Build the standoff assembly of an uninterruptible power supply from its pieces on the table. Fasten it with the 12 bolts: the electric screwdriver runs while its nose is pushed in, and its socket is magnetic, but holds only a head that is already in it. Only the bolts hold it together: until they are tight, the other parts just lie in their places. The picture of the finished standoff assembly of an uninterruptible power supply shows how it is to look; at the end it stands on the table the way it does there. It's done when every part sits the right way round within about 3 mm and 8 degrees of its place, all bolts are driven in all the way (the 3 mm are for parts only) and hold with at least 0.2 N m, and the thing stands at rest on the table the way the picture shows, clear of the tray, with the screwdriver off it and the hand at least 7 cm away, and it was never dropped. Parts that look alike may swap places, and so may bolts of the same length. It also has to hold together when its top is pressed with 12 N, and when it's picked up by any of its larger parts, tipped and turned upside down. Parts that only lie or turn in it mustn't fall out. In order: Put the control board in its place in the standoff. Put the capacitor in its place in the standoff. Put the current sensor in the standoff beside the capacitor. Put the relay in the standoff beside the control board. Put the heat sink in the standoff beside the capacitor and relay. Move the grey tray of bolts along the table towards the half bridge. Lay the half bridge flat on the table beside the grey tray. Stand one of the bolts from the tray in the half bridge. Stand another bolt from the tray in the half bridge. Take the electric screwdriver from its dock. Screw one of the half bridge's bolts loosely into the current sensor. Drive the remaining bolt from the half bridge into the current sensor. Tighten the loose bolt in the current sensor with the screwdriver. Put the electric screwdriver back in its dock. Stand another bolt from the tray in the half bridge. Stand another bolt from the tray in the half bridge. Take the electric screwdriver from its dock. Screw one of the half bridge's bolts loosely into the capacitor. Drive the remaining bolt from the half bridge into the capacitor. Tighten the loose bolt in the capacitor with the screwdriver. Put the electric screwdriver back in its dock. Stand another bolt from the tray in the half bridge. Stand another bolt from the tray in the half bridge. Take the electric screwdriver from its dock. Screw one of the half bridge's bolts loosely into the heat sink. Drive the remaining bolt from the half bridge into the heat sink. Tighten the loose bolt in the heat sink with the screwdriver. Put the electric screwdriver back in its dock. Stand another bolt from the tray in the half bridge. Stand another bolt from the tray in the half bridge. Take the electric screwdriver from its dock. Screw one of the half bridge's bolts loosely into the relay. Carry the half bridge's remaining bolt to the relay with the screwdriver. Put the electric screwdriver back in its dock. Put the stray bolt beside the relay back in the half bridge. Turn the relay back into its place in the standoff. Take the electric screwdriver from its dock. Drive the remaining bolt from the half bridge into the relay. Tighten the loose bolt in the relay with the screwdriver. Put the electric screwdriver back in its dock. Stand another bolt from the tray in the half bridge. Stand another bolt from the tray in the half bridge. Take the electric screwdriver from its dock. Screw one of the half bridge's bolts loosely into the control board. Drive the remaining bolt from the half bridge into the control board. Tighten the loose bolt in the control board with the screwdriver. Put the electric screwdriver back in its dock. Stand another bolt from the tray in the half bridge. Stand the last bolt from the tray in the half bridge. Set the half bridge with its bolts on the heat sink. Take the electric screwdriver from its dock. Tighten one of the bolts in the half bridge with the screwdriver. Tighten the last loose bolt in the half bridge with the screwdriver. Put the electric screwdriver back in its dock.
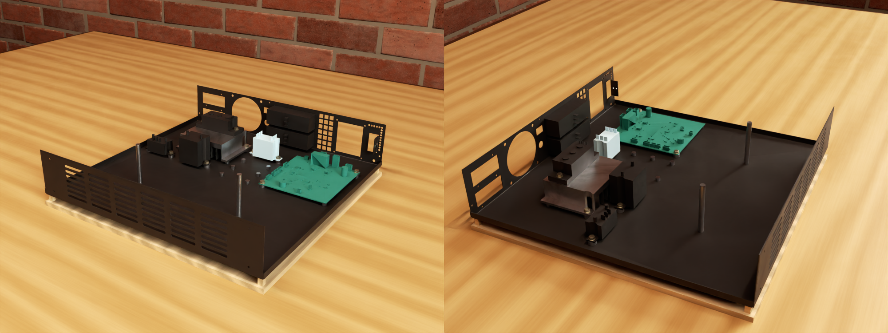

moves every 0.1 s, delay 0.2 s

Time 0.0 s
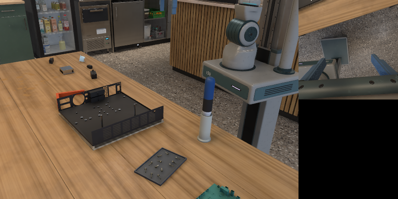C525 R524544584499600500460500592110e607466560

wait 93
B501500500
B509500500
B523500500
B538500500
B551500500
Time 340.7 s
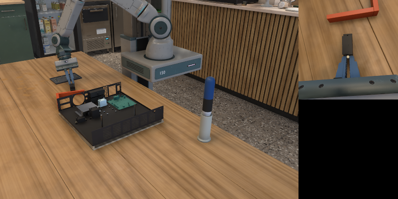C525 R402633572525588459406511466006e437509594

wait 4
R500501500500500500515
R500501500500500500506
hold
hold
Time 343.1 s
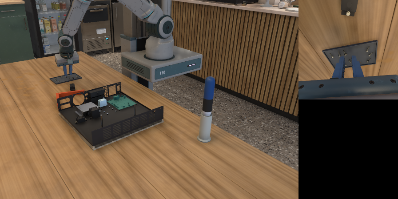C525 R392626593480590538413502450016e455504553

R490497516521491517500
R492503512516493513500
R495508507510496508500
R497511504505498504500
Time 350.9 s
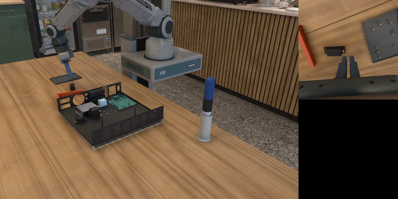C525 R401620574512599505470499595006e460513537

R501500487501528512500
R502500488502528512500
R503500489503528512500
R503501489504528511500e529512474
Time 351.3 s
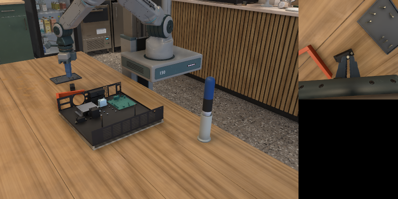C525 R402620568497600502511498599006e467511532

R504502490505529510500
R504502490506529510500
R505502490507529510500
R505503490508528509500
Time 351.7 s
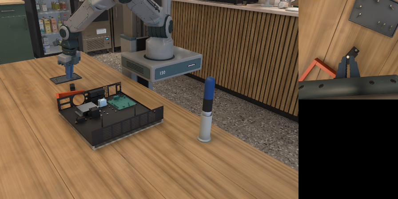C525 R404620563484598511550499587006e479515522

R505505490509528508500e529548470
R505505491510529507500
R506506491510528506500
R506508493508524504500
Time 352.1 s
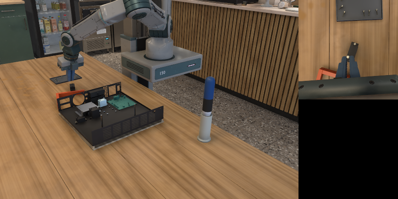C525 R406621560479594526577499564006e491530510

R505511495506518503500
R503512497503510501500
R501511498
R500507500
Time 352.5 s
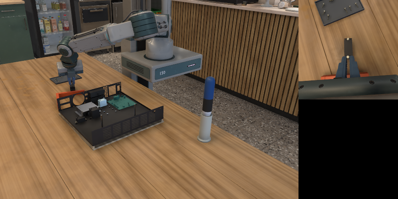C525 R408624556485588544594499533006e496547504

hold
hold
hold
hold
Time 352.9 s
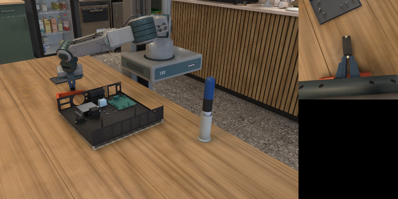C525 R408628555487588546596499527006e496550504

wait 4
R500501500
R500505501500498499500
R500508502501496498500e499506499
R500509502
R500508501500498499500
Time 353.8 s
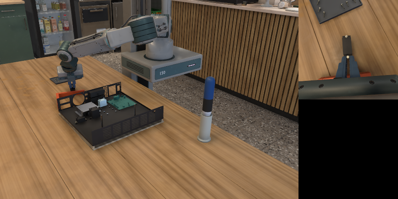C525 R408629555487588546596499529006e495550504

R500506501
R500503500500499500500
hold
hold
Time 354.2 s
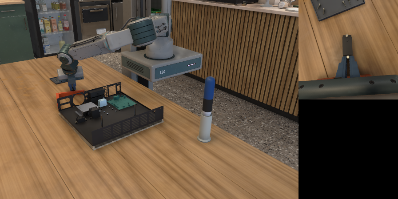C525 R408631556487588546595497532006e495552504

hold
R500503500
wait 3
R500502499
hold
R501501499
R501498500
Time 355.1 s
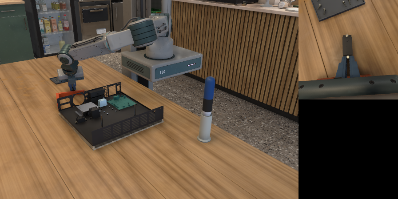C525 R408632556487587547595497532006e495552504

R500496500
R500497500
hold
R500500499
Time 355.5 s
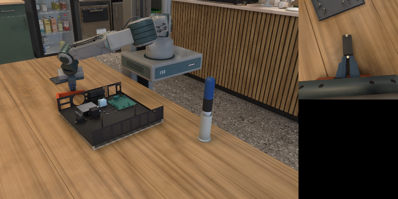C525 R409631556487588546595497532006e495552504

hold
R499502500
R500502500
R500502500
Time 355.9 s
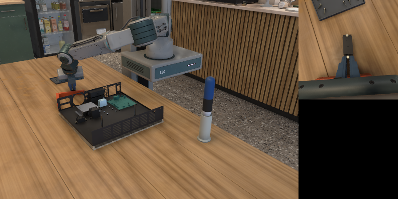C525 R408631555487588546595497532006e495552504

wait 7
R500501500
R500499500
R500498501
hold
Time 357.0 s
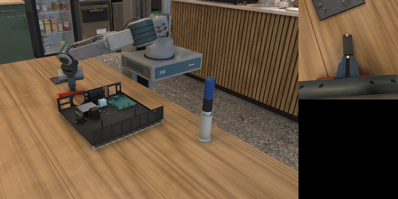C525 R408631556487587547595497532006e495552504

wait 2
R499500500
R499501500
R500502500
R500503500
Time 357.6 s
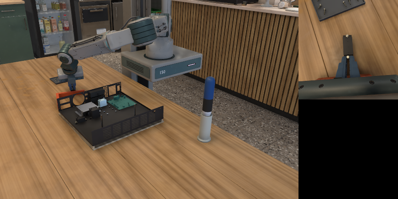C525 R408631556487588546595497532006e495551504

hold
R500502500
hold
hold
hold
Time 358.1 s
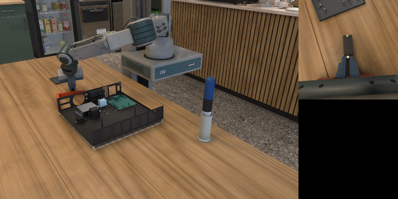C525 R408631556487587547595497532006e495552504

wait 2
R500501500
hold
R500499500
R500498500
R501498500
R501498500
R501499500
R501501500
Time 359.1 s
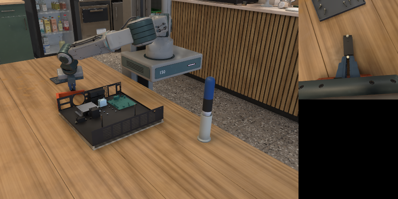C525 R408631556487588546595497532006e495551504

R501503500
R500503500
R500502500
hold
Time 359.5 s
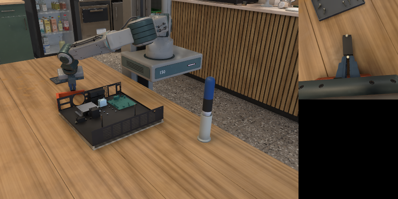C525 R408631556487588546595497532006e495551504

R500501500
hold
hold
hold
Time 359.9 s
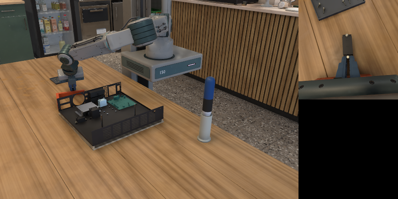C525 R409632556487588546595497532006e495552504

hold
hold
R501501500
R501502500
R500503500
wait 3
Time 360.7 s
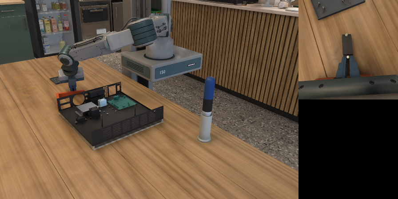C525 R409632556487588546595497532006e495552504

hold
hold
hold
hold
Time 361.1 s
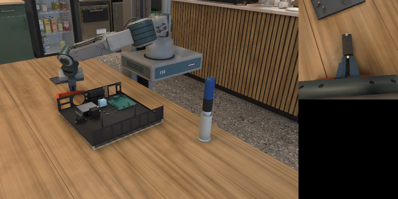C525 R409633556487588547595497532006e495552504

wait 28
R500500500500500500514
R500500500500500500506
hold
hold
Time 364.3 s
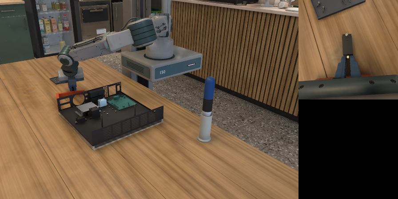C525 R409633556487588547595497532009e495552504

R501498500
R502492498
R504483494500499500500e509492499
R508473490499497500504
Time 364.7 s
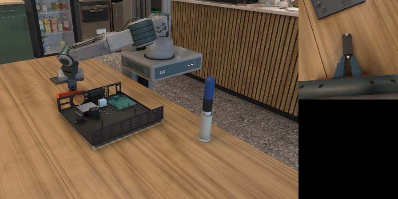C525 R409633556487588547595497532012e495552504

R514464486499493499500
R520458482498490499500e534468502
R524455480498488499503
R526454480497487499500
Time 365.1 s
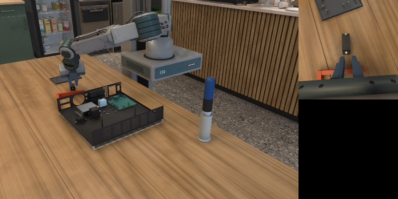C525 R412623552485588545593497537016e501545503

R526453480497487499503e542463511
R527453479498487498500
R528453478499487498504
R527453478498487498500
